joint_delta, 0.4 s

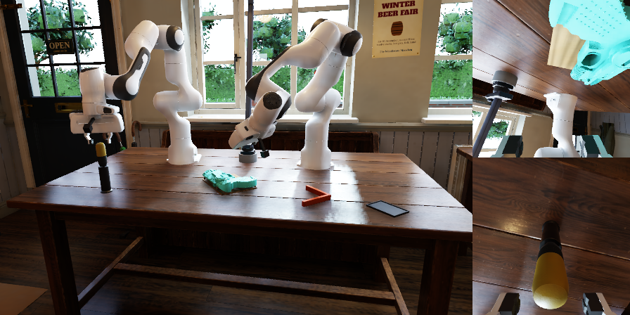R joints 22 5 -39 132 5 44 -34, 556 -510 219, 1 0 -100, 24 -97 0, 56. L joints -42 26 68 133 20 61 65, 410 75 186, -59 -42 -69, 69 -70 -16, 50. Camera 1712 312 474, -95 -21 -25, -21 98 -2

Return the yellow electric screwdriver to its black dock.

R501471499491473533519500
